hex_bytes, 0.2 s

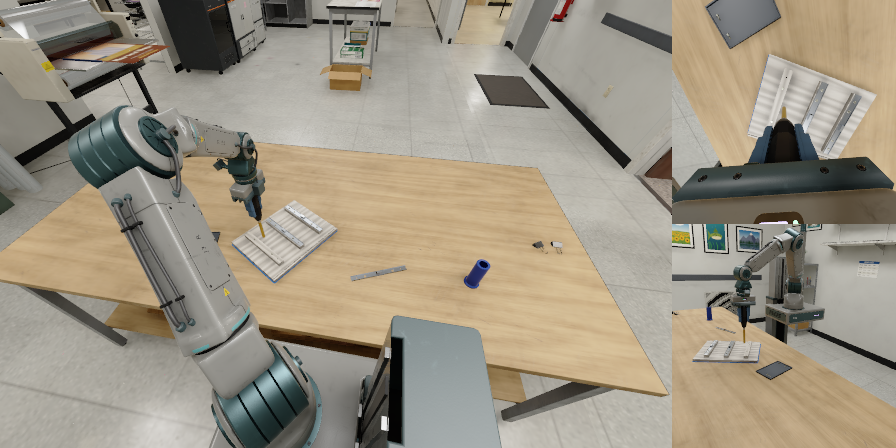R -256 593 620, 0 100 -1, 30 1 95, 29. Base. Head -80 47. Camera 785, 0 73 68, 100 0 0

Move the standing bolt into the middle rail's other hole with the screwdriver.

8F07EA85A7E88057C1D2E800800800800800
